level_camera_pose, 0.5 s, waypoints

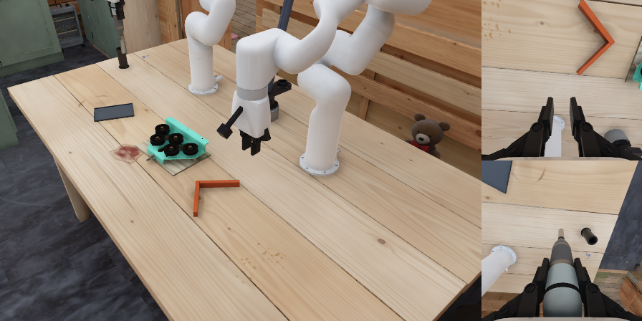R -496 523 1631, 1 100 0, -69 0 72, 36. L 28 620 864, 0 100 0, -69 0 72, 24. Camera 810, 0 62 79, 100 0 0
R376631658501600500431500572036 L507655466500600500431500572024

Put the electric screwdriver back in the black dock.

R365631683501600501431500572000
